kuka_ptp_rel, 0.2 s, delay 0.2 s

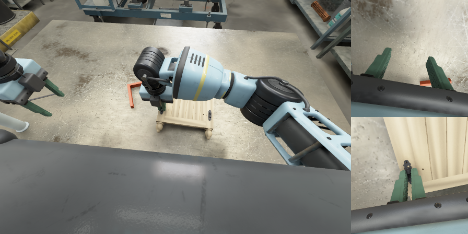R joints 101 -4 -82 81 -111 99 85, 458 88 807, 1 -5 -100, -5 -100 5, 9. L joints 109 87 -74 125 -88 95 128, 377 418 914, 0 1 -100, 100 0 0, 66. Torso joints 367. Base. Head 5 63. Camera 191 6 1248, 46 4 -89, 10 -100 0

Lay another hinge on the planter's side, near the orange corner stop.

R: GRIP(19.5)
